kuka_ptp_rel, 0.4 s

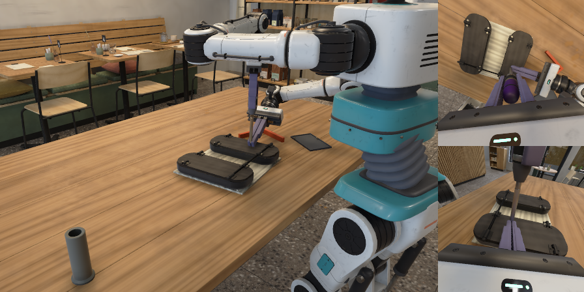R joints 54 -3 -57 30 107 -84 75, 446 122 59, -45 78 -44, 87 50 1, 2. L joints 87 35 -83 105 89 -96 -60, 439 133 207, 0 1 -100, 78 -63 0, 32. Torso joints 378. Base. Camera -483 880 565, 76 -51 -40, -55 -83 0

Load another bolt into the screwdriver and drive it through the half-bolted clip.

R: PTP_REL {A1 0.23, A2 -0.46, A3 0.08, A4 -1.17, A5 0.06, A6 -0.28, A7 -0.77}
R: GRIP(16.7)
L: GRIP(0.0)
